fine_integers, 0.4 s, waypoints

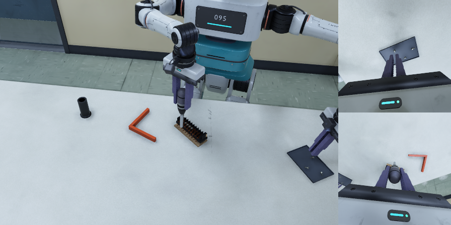R 558 -32 245, 0 0 -100, -36 -93 0, 35. L 450 455 48, 11 -23 -97, 90 45 -1, 8. Base. Camera 1307 172 961, -67 -23 -70, -32 95 0
55835,-3165,24453,30879,-5714,-61,3546,45043,45497,4775,15348,24821,-2081,821,0,0,0

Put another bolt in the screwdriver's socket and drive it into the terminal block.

55819,-3161,24551,30878,-5712,-58,2551,45321,44997,1730,15616,24619,-2047,911,0,0,0
